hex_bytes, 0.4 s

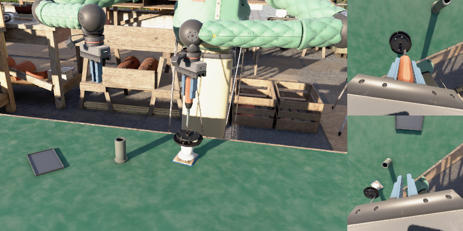R -258 385 1118, 0 100 0, -76 0 65, 12. L 65 421 1089, -1 100 -1, -63 0 77, 29. Base. Camera 668, 1 42 91, 100 -3 0

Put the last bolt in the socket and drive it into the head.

800800800800800800E408227FB836800800800FFF800800800
